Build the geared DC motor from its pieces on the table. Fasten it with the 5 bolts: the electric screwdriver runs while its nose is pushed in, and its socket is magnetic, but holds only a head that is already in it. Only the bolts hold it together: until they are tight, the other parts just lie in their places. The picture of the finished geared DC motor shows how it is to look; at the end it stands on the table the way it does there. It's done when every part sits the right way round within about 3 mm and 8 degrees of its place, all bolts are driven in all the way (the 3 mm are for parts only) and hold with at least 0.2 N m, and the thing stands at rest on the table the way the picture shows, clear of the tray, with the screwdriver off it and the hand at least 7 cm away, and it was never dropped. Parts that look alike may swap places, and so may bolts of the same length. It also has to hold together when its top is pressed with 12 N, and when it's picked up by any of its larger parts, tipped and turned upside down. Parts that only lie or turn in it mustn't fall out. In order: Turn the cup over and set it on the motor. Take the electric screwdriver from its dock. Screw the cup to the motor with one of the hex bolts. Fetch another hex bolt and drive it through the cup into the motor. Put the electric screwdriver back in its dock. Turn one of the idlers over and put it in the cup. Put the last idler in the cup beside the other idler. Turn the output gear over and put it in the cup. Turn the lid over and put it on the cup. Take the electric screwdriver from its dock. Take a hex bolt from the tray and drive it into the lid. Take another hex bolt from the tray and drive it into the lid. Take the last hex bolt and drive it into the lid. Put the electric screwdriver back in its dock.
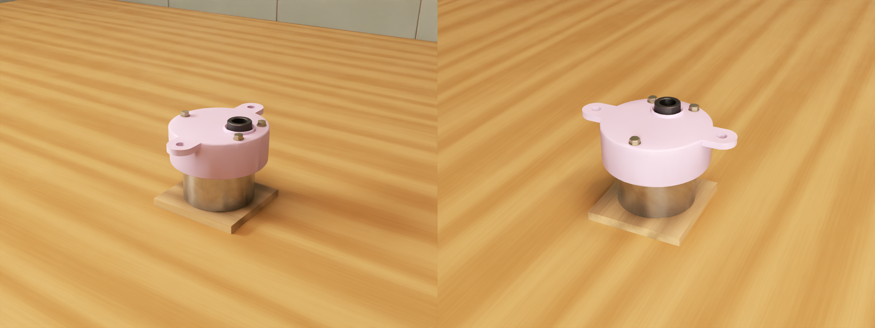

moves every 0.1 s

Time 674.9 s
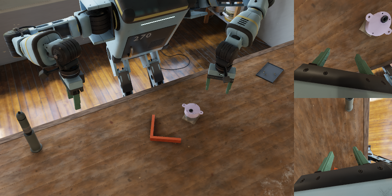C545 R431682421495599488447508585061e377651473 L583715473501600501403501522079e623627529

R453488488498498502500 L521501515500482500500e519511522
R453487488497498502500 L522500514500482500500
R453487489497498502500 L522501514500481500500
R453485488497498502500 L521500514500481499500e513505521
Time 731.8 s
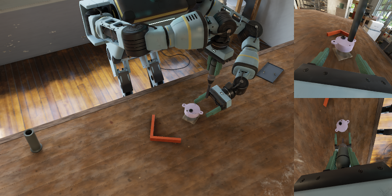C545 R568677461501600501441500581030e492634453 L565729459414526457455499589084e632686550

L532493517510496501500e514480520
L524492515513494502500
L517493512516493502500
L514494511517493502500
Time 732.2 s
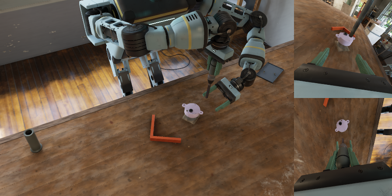C545 R568677461501600501441499581030e492634453 L574726465417533455447479582084e638677557

L515493511517493501500
L515493511517493501500
L514492511517494502500
L514493511516493502500
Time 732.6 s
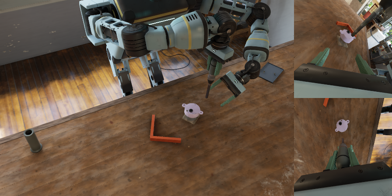C545 R568677461501600501441499581030e492634453 L581723470420542457440458568084e640669562

L515493511516493501500
L515493511516492502500e503479508
L515493511516492502500
L514494511516492501500
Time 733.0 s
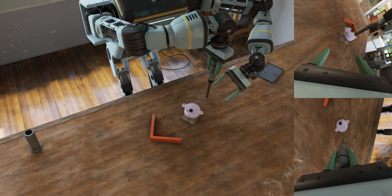C545 R568677461501600501441500581030e492633453 L587720475424550458434442548084e642660566

L514495512516491501500
L515495511516491501500
L515495511516491501500
L514495511515490501500
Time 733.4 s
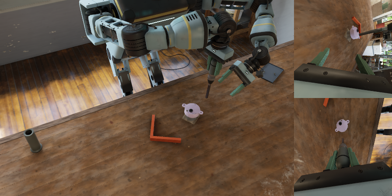C545 R568677461501600501441499581030e492634453 L594718480429559461431432523084e642654570

L514496512515490501500
L515496512515489501500e500496513
L515496512514489501500
L515497511514489501500e500500513
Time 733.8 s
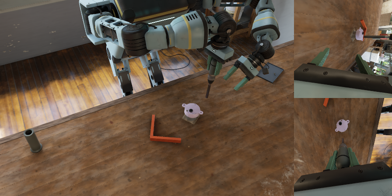C545 R568677461501600501441500581030e492633453 L600716485434566463430428496084e642651576

L515498511514489501503
L515498511514488500500
L515496511514488500493e499500512
L515497512514487500500
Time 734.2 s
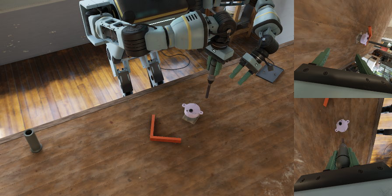C545 R568677461501600501441499581030e492634453 L607715490440573466434431469080e642651582

L516498512513487500495
L516498511512487500500
L515500511512487500494
L515501511512487500500
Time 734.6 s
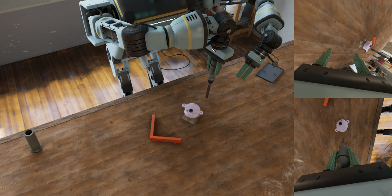C545 R568677461501600501441499581030e492634453 L614715495447579469443439444069e642651586

L515500512512487499493
L515500512512486499500
L515500511511485499491
L516501511511485499500
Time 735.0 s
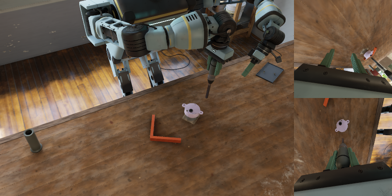C545 R568677461501600501441499581030e492634453 L621715500454584472458451424053e641651590

L516501511511486499490
L515502511511486499500
L515502512510485498491
L515503512509484498500
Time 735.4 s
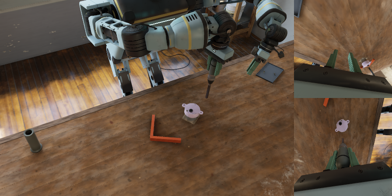C545 R568677461501600501441499581030e492634453 L627716505462589476476465409034e640651593

L515503512509484498492
L515503512509485498500
L515503511509485498494
L515504512509484498500
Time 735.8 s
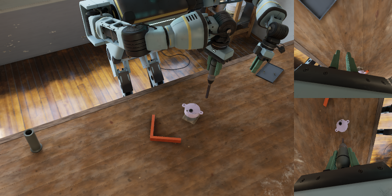C545 R568677461501600501441499581030e492634453 L634717511469593480498478402020e640652597

L515504512508484498496
L515504512507484497500
L516505511507483497497
L516505511507483497500
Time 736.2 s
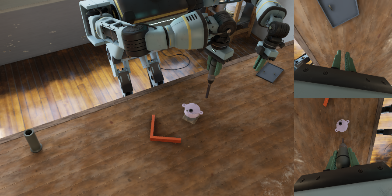C545 R568677461501600501441499581030e492634453 L641719516477596484523489403013e639654599

L516506511507484497500
L515506512506484497500
L515506512506483497500
L515506512506483496500
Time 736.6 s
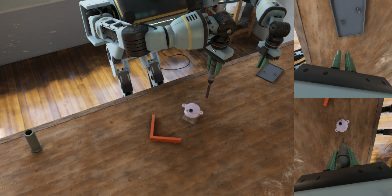C545 R568677461501600501441499581030e492634453 L648722521485598488546496411013e638655602

L515507512505483496503
L515507511505483496500
L516507511505483496495
L516506512505483496500
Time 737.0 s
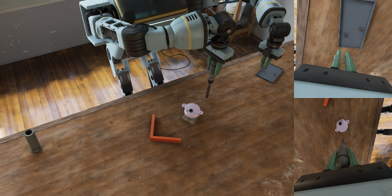C545 R568677461501600501441499581030e492634453 L654725526493600493567499426011e638656603

L515507513505483496500
L514511512505484496500
L513515511505486496500
L509517507503491497500
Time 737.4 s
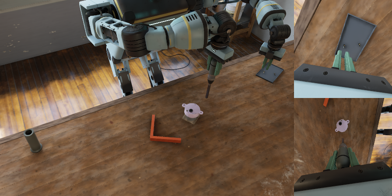C545 R568677461501600501441499581030e492634453 L660730532500600499582500443011e638656603

L504516503501496499500
L501510501
hold
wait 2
L500500500
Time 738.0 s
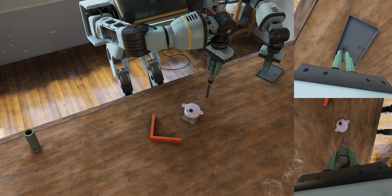C545 R568677461501600501441499581030e492634453 L661734532500600500583500444011e638657602

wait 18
L500503500
L499508499500501500500
L499511499500502500503
L499511500
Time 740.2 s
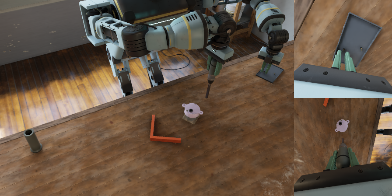C545 R568677461501600501441499581030e492634453 L661737532500600500582500443014e638657601

L499508500500501500497
hold
hold
L500500500500500500497
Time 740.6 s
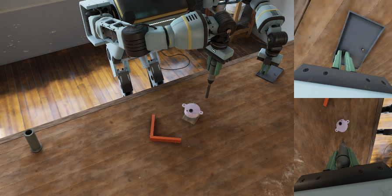C545 R568677461501600501441499581030e492634453 L660739532500600500582500442011e639657601

hold
L500500500500500500497
hold
hold
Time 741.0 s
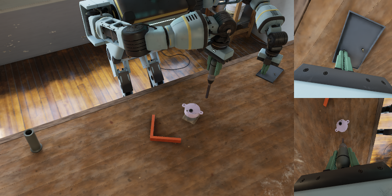C545 R568677461501600501441499581030e492634453 L660739532500600500582500442002e639657601

hold
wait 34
L500497500
L500489500
L498482499499502500500
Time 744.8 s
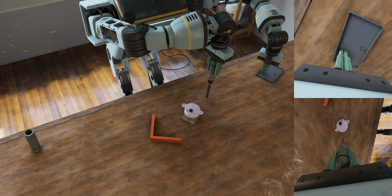C545 R568677461501600501441499581030e492634453 L660736532500600500582500442002e638657601

L494478495498507502500
L490478492496512503500
L487485490495515504500
L486491489495516505500
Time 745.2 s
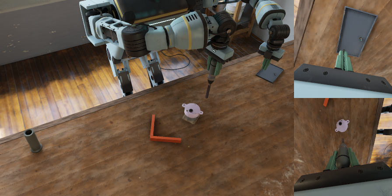C545 R568677461501600501441499581030e492634453 L657728528496600495572499430002e638657604

L486493488494517505500
L486493489494517505500
L486493489494516505500
L486492489494516504500
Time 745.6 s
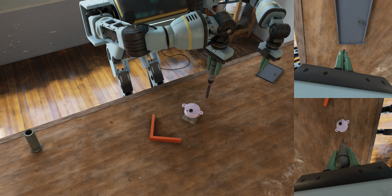C545 R568677461501600501441499581030e492634453 L651725523487598488552497415002e638656603

L486493489494517504500
L486493489493517505500
L486493489493516504500
L486494489493516504500
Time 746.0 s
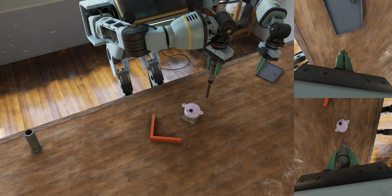C545 R568677461501600501441499581030e492634453 L644722518477596483529490405002e638656601

L485494489492516504500
L485494489492516503500
L485495490492516503500
L485495490491516503500
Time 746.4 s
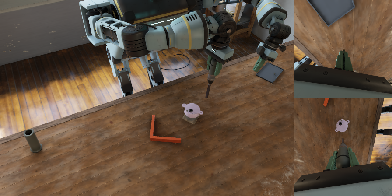C545 R568677461501600501441499581030e492634453 L638719513468592479506480402002e639655599

L486495489490515503500
L486495488490515503500
L486496489490515502500
L486496489490514502500
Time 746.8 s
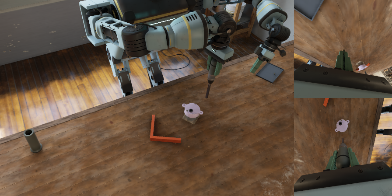C545 R568677461501600501441499581030e492634453 L632717508459587474485465408002e640655597

L486496490490514502500
L486496490489514502500e501496494
L486497489488514502500
L486497489488514502500
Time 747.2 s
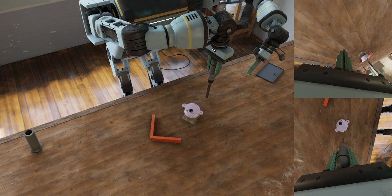C545 R568676461501600501441500581030e492633453 L626715503451581470467450420002e640654594

L486498490488514502500
L486497489488513501500
L486497489487512501500
L486498490487512501500
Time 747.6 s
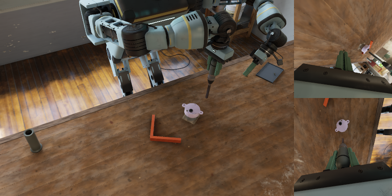C545 R568677461501600501441499581030e492633453 L619715499443575466453436439002e641654592

L487498490487512501500
L487498489486512501500
L486499489486512500500
L486500490486511500500
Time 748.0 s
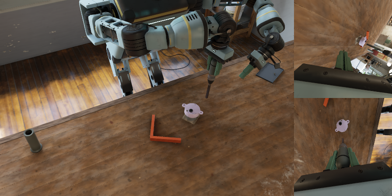C545 R568677461501600501441499581030e492633453 L613714494436567463445426462002e642656588

L486499490485511500500
L486499490485511500500
L486500490485510500500
L486501489485509500500e501502490
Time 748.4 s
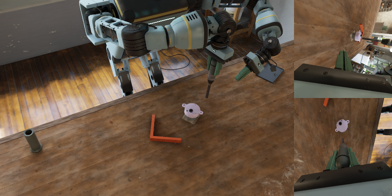C545 R568677461501600501441499581030e492633453 L607714489430558460440421489002e642658585

L486501489484509500500
L487501489484509500500
L487502490484509500500
L487501490484508499500
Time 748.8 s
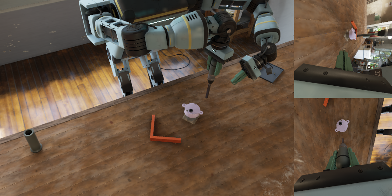C545 R568677461501600501441499581030e492634453 L601714485424549457440422517002e642660580

L486501489484508499500
L486502489483508499500
L487503490483507499500
L488503490483506499500
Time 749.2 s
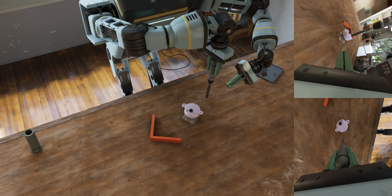C545 R568677461501600501441499581030e492634453 L595715480420539455442430542002e642665576

L487503490483506499500
L486504490483506499500
L486504489483505499500e498512489
L487504490482504499500
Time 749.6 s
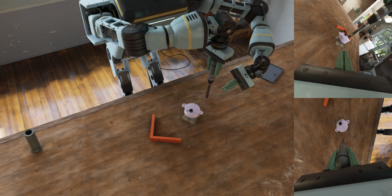C545 R568677461501600501441499581030e492634453 L590717475416529454446445564002e641670571

L487504490482504499500
L487505490482504499500
L487505490482504499500
L487505491482504499500
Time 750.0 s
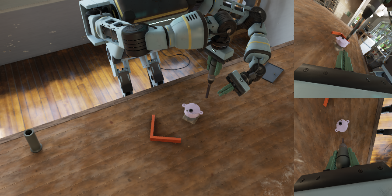C545 R568677461501600501441500581030e492634453 L584719471414518453449466579002e639678567

L487505491482504498500
L486505490483503499500
L484504489483503499500
L481503488485503499500e491515484
